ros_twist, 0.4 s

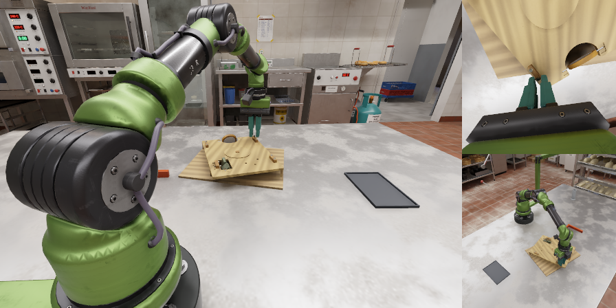R 539 -226 59, 0 -1 -100, 25 97 0, 12. Camera -174 -122 314, 90 -2 -43, -3 -100 -1

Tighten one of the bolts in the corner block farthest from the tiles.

twist: {linear: {x: 0.000, y: 0.010, z: -0.001}, angular: {x: -0.01, y: 0.01, z: 1.48}}
gripper: {position: 0.012}
